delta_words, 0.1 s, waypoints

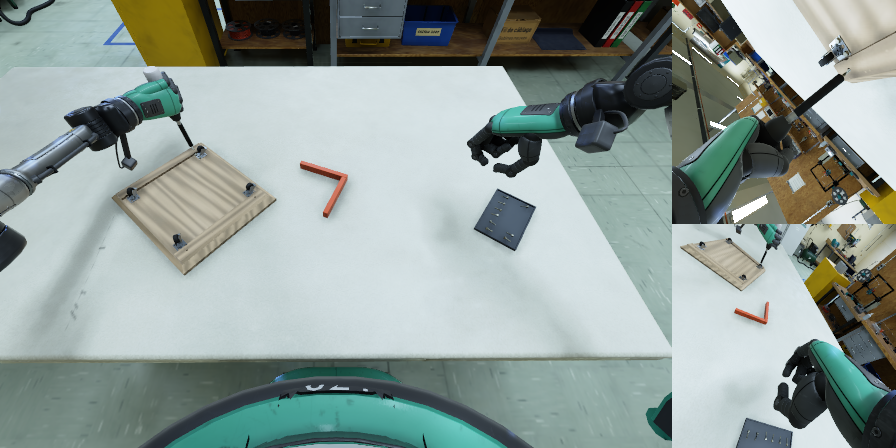R 270 370 357, 0 100 -1, -71 0 71, 2, tips 17 35 106, 18 59 108, 6 43 74, -10 40 66, -22 39 60. L -406 399 647, -26 10 96, -96 -15 -25, 0, tips 35 -64 102, 20 -37 68, 5 -36 68, -9 -32 64, -22 -31 61. Base. Head 0 52. Camera 562, 0 84 54, 100 0 0

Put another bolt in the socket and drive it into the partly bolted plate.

R right 0 close 1t500500500i500499500m500501499r500501499l500500500 L left 1 down 1 near 2 tipaway 0t500498500i501492488m500491492r499491491l500492487 B500499500 E500500
